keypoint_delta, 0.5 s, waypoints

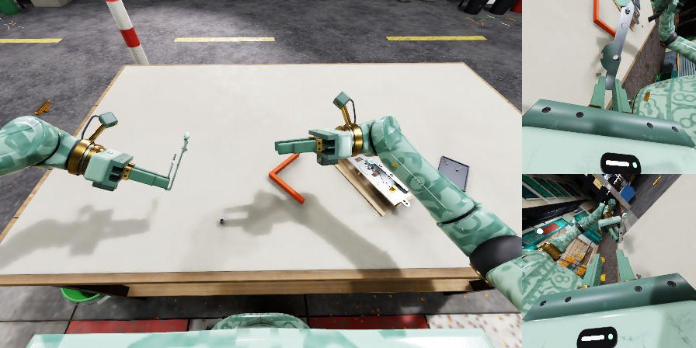R 43 313 290, -99 1 -13, -10 61 78, 27. L -212 376 247, 84 54 -2, 39 -62 -68, 13. Base. Camera 526, 0 81 58, 100 0 0

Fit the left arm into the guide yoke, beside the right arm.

R428510495513444505502437496 L589486480517456529532439514
